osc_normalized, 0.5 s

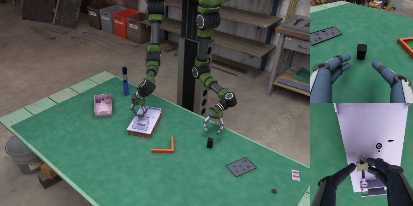R 571 63 78, 0 1 -100, -42 91 1, 25, tips 0 -22 145, 12 20 146, -12 20 146. L 388 519 74, 74 34 -58, 41 -91 0, 50, tips 0 34 145, 12 -33 147, -12 -33 147. Base. Camera 1680 1245 1231, -61 -57 -55, -68 74 -1

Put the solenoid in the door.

[0.009, -0.003, -0.040, -0.010, -0.010, 0.014, 0.84, 0.000, 0.000, 0.000, 0.000, 0.000, 0.000, 0.000, 0.000, 0.000, 0.000, 0.000, 0.000, 0.000, 0.000, 0.000, 0.20, 0.000, 0.000, 0.000, 0.000, 0.000, 0.000, 0.000, 0.000, 0.000, 0.000, 0.000, 0.000]
